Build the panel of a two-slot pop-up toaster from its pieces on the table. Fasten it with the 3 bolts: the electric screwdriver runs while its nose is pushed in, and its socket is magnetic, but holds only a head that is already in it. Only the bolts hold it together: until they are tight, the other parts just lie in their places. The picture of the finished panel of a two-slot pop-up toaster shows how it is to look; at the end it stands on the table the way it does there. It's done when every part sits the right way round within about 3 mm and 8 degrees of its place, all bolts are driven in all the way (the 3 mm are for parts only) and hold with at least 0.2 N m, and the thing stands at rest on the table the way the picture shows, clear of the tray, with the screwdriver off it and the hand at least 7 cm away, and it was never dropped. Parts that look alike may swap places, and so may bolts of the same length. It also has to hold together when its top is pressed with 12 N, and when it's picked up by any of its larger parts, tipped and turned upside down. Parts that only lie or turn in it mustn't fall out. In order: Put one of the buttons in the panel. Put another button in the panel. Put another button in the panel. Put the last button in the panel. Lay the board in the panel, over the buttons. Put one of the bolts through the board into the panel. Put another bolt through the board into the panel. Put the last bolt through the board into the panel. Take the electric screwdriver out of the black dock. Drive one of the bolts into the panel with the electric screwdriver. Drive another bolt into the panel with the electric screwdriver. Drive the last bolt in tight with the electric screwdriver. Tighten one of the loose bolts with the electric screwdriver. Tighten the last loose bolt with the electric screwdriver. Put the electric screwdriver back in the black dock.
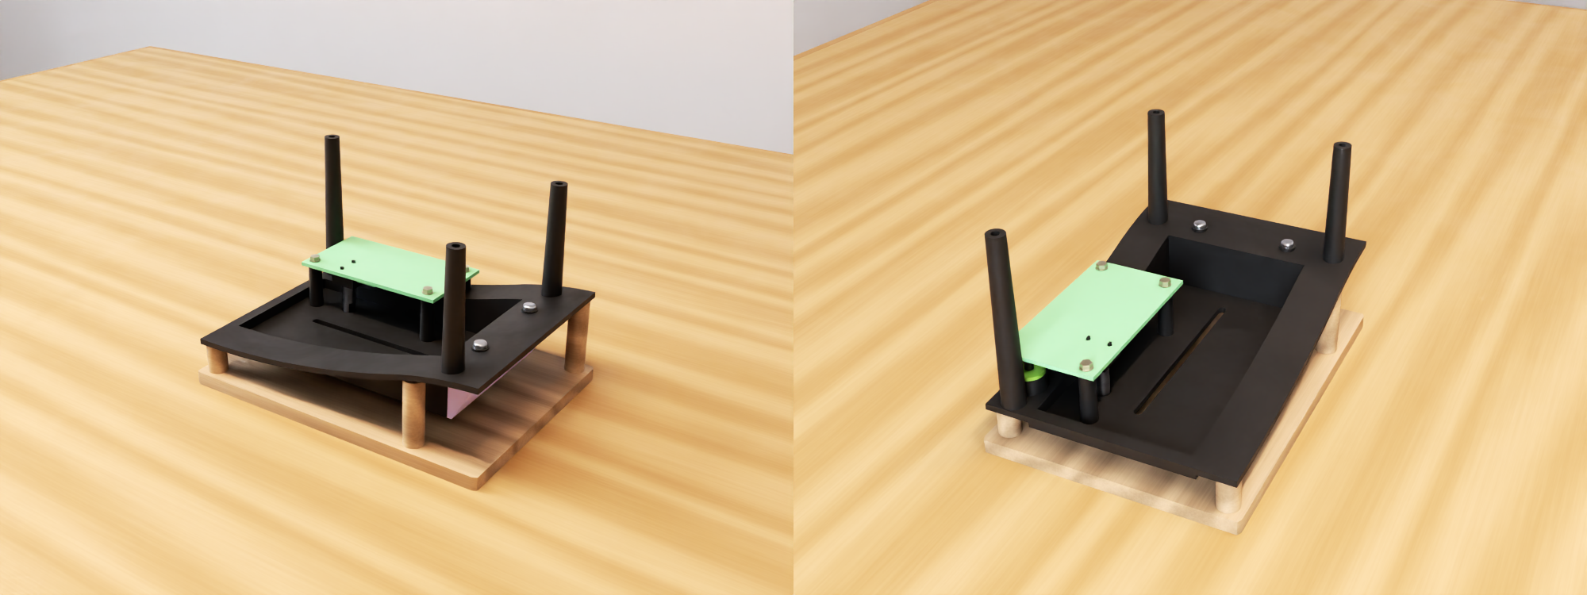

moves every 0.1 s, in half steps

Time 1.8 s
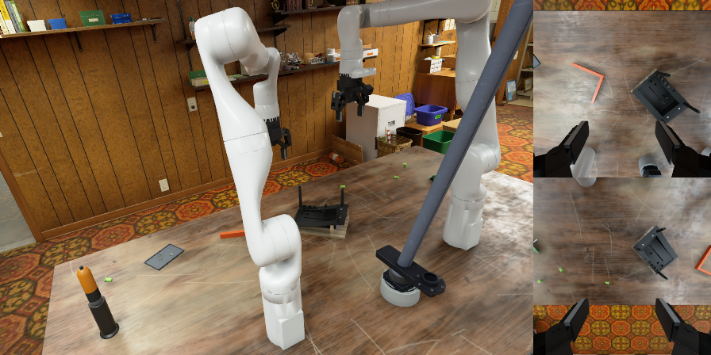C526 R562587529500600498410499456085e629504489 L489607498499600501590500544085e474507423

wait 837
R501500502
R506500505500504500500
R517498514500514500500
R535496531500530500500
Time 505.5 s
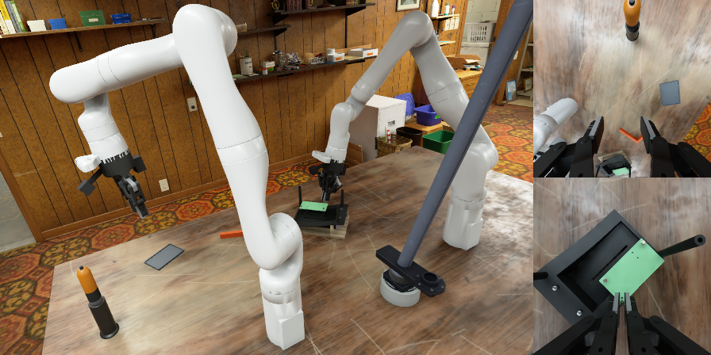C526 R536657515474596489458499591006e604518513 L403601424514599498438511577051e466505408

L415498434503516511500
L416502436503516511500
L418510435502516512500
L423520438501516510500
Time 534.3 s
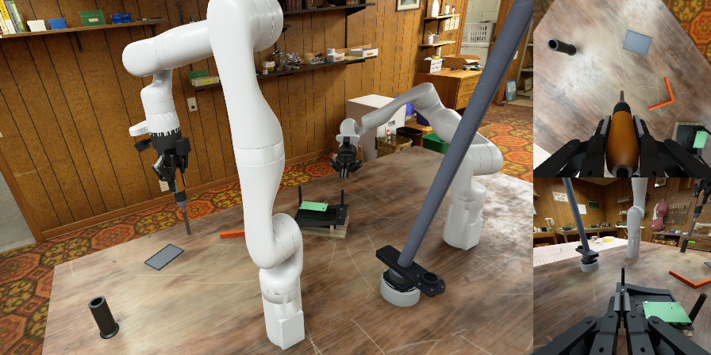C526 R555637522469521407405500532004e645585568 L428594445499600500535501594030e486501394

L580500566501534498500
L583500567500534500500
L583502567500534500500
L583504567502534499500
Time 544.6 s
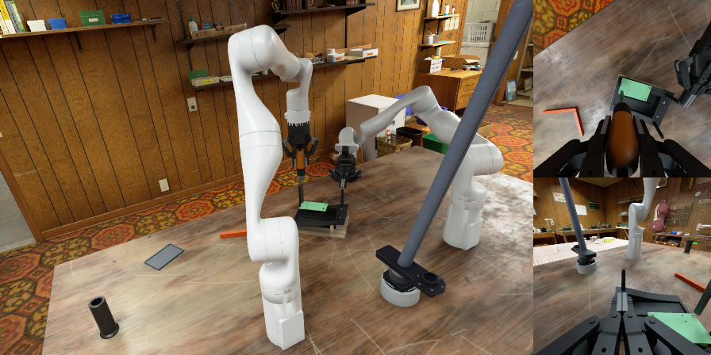C526 R552642511469520407405500532000e643588569 L515618516500600501600500494030e487516446

hold
hold
hold
hold
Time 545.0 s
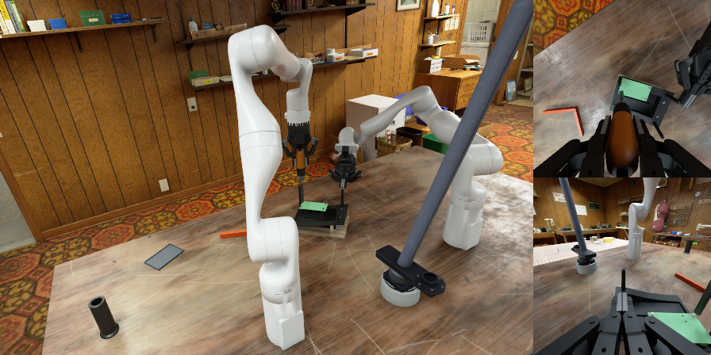C526 R552642511469520407405500532000e643588569 L515618516500600501600500494030e487516446

hold
hold
hold
hold
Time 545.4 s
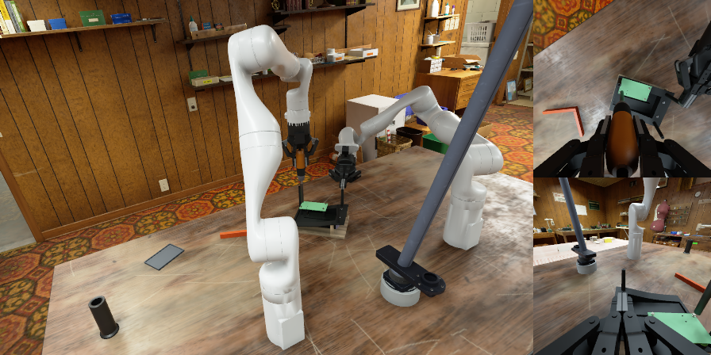C526 R552642511469520407405500532000e643588569 L515618516500600501600500494030e487516446

hold
hold
hold
hold
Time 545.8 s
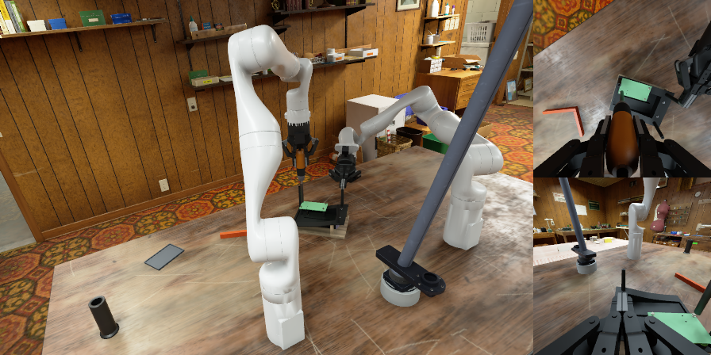C526 R552642511469520407405500532000e643588569 L515618516500600501600500494030e487516446

hold
hold
hold
hold
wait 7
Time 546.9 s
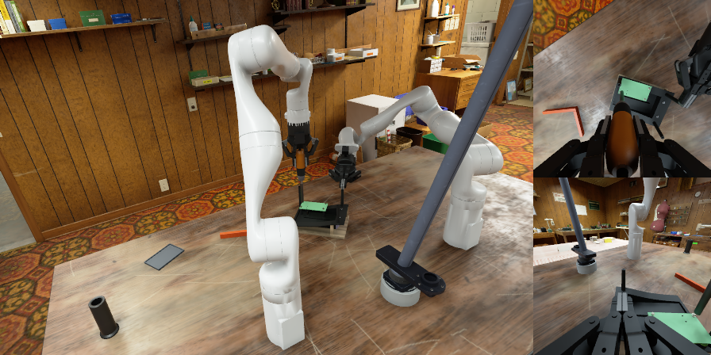C526 R552642511469520407405500532000e643588569 L515618516500600501600500494030e487516446

hold
hold
hold
hold
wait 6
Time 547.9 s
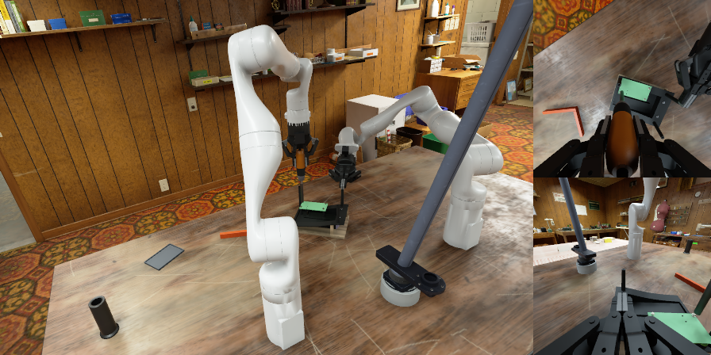C526 R552642511469520407405500532000e643588569 L515618516500600501600500494030e487516446

hold
hold
hold
hold
hold
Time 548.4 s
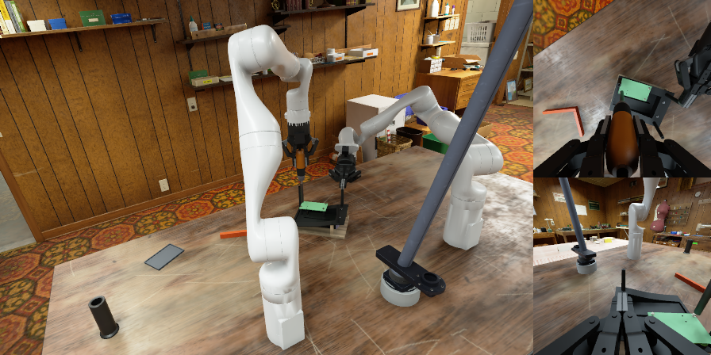C526 R552642511469520407405500532000e643588569 L515618516500600501600500494030e487516446

hold
hold
hold
hold
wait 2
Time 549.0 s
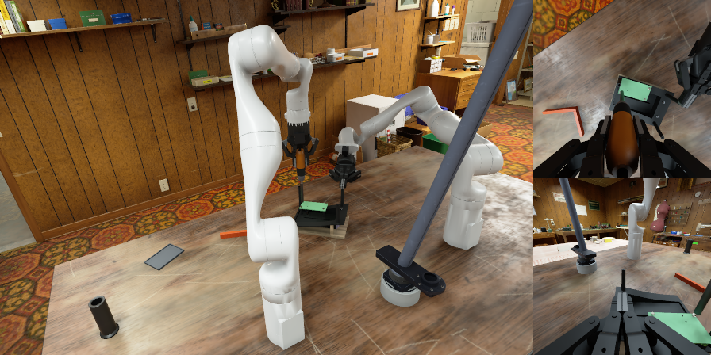C526 R552642511469520407405500532000e643588569 L515618516500600501600500494030e487516446

hold
hold
hold
hold
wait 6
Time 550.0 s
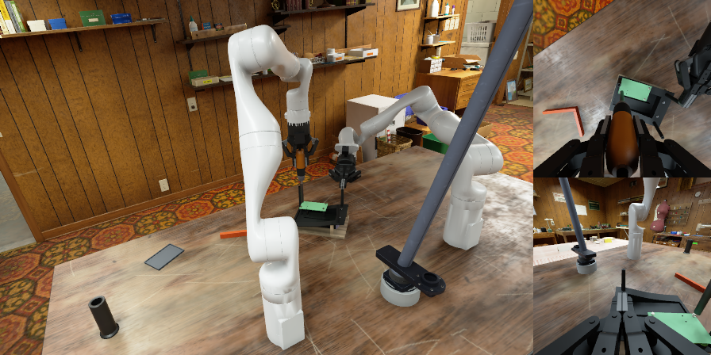C526 R552642511469520407405500532000e643588569 L515618516500600501600500494030e487516446

hold
hold
hold
hold
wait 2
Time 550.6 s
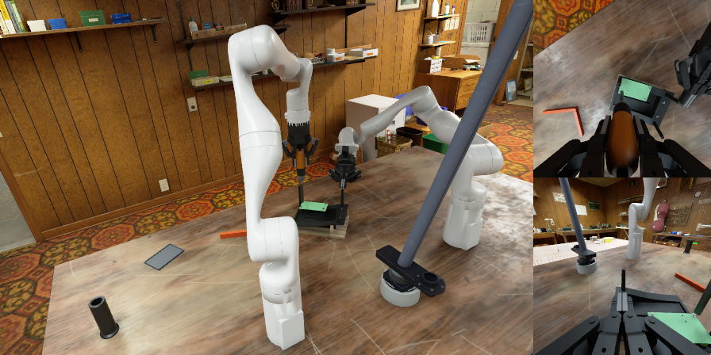C526 R552642511469520407405500532000e643588569 L515618516500600501600500494030e487516446

hold
hold
hold
hold
hold
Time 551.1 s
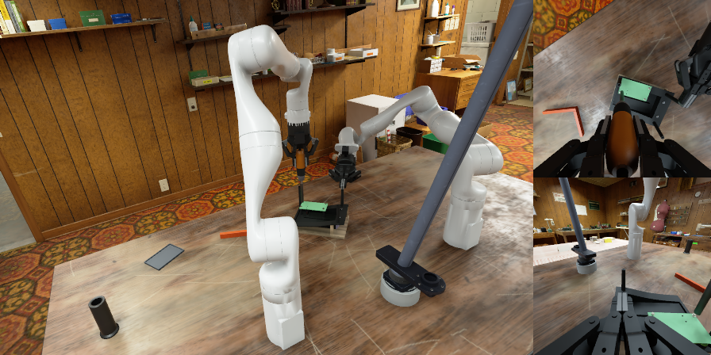C526 R552642511469520407405500532000e643588569 L515618516500600501600500494030e487516446

hold
hold
hold
hold
